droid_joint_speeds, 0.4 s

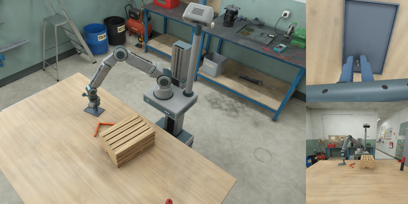R joints 52 52 20 93 -26 39 -132, 494 -346 28, 0 0 -100, -92 -39 0, 13. Torso joints 507. Base. Camera 1187 840 1351, -56 -47 -68, -66 75 2

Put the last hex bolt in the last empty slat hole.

[0.02, 0.05, 0.03, -0.01, -0.07, -0.01, -0.16, 0.88, 0.000, 0.000, 0.000, 0.000]
